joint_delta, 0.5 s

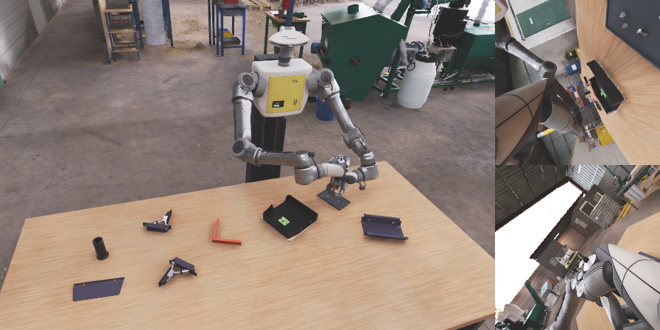R joints 51 23 -29 77 125 -56 22, 650 84 1078, -64 77 4, 77 64 2, 0, tips 22 61 117, 21 38 77, 6 37 76, -10 33 70. L joints 33 25 -19 85 104 -65 -145, 696 35 899, 65 -72 -24, 74 68 -4, 0, tips 19 -45 123, 20 -56 124, 7 -48 68, -11 -46 61. Torso joints 731. Base. Camera 1674 -729 1892, -77 26 -58, 29 95 4

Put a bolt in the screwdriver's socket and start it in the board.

R501502498503498501501500t502510495i500511482m500511484r499512486 L479503491549456555547500t503494497i501505498m500500501r500501500 B500500500
